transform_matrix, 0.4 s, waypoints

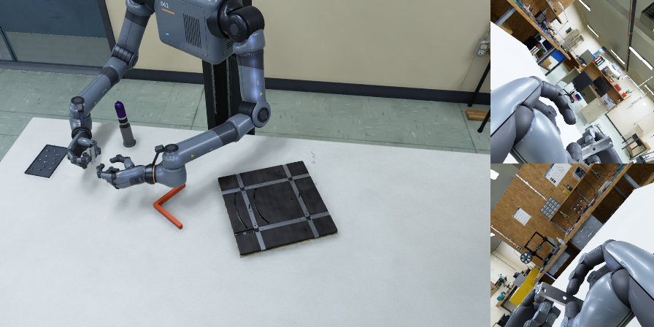R 596 -1 128, -1 100 -1, 100 1 0, 1, tips 17 32 107, 25 56 109, 6 44 69, -13 41 62. L 590 59 142, 0 -100 0, -100 0 -1, 12, tips 18 -27 107, 26 -66 109, 6 -44 75, -13 -40 67. Base. Camera 1050 944 1087, -55 -41 -73, -59 81 0
right matrix: 0.005 1.000 -0.013 0.596 0.011 0.013 1.000 -0.001 1.000 -0.005 -0.011 0.128; gripper: 0.001; thumb: 0.017 0.032 0.107; index: 0.025 0.056 0.109; middle: 0.006 0.044 0.069; ring: -0.013 0.041 0.062
left matrix: -0.005 -1.000 0.004 0.590 -0.003 -0.004 -1.000 0.059 1.000 -0.005 -0.003 0.142; gripper: 0.012; thumb: 0.018 -0.027 0.107; index: 0.026 -0.066 0.109; middle: 0.006 -0.044 0.075; ring: -0.013 -0.040 0.067
base: 0.000 0.000 0.000

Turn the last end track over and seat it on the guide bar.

right matrix: 0.006 1.000 -0.003 0.596 -0.001 0.003 1.000 0.000 1.000 -0.006 0.001 0.129; gripper: 0.000; thumb: 0.017 0.034 0.106; index: 0.025 0.054 0.107; ring: -0.013 0.041 0.061
left matrix: 0.001 -1.000 -0.001 0.591 0.001 0.001 -1.000 0.037 1.000 0.001 0.001 0.139; thumb: 0.018 -0.026 0.107
